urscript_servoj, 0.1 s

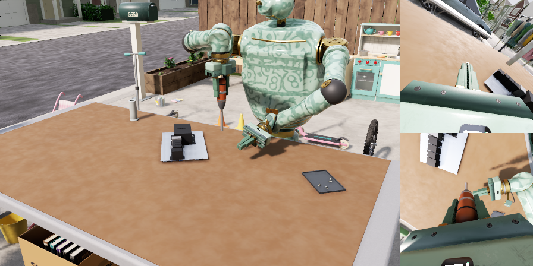R joints 110 13 -85 73 140 -123 34, 556 -47 281, 0 1 -100, -94 34 1, 35. L joints 86 19 -127 106 6 -98 -11, 552 37 77, 95 -25 -18, -19 -94 29, 2. Torso joints 265. Base. Camera 1736 634 662, -77 -51 -37, -54 84 -3
servoj([1.9242, 0.2245, -1.4802, 1.2713, 2.4424, -2.1480, 0.5908]) # right
rq_move(174) # right
servoj([1.4929, 0.3317, -2.2159, 1.8522, 0.1133, -1.7046, -0.1846]) # left
rq_move(251) # left
set_torso([0.265])
set_base([0.000, 0.000, 0.0000])

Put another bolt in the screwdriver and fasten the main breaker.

servoj([1.9292, 0.1364, -1.4658, 1.1901, 2.4328, -2.1559, 0.5416]) # right
rq_move(255) # right
servoj([1.4431, 0.2268, -2.2404, 1.7473, 0.0738, -1.8426, -0.2884]) # left
rq_move(254) # left
